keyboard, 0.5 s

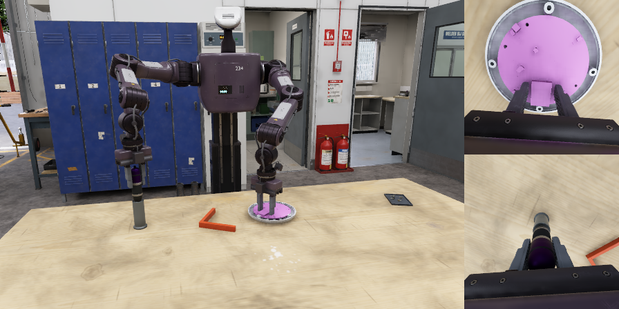R -332 349 1037, 0 100 0, 75 0 66, 34. L 117 481 1096, 0 100 0, 72 0 -69, 42. Base. Camera 1273, 0 24 97, 100 2 0

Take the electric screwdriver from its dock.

R> a1 r20 x34 L> r18
